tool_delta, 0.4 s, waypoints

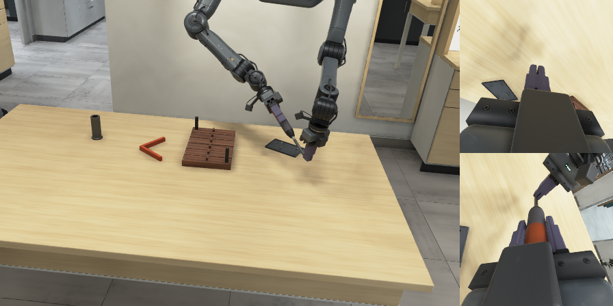R 245 698 1553, 48 50 -72, -29 -68 -67, 34. L 333 776 1420, -10 98 16, -84 0 -54, 2. Base. Camera 893, 3 48 88, 100 -6 0

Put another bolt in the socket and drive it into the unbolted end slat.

R502500501499500570466 L500501499499500500498
